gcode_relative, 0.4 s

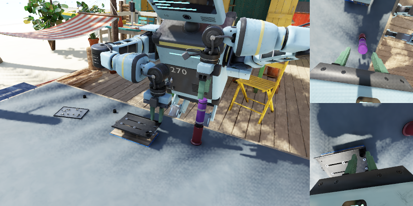R 428 -14 85, 0 0 -100, -6 100 0, 27. L 396 164 244, 1 0 -100, -100 0 -1, 64. Base. Camera 1109 324 566, -78 -40 -47, -47 88 4

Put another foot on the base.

T1 G91 G1 X-10.6 Y-68.0 Z9.3 A0.0 B0.0 C0.0 S31.4
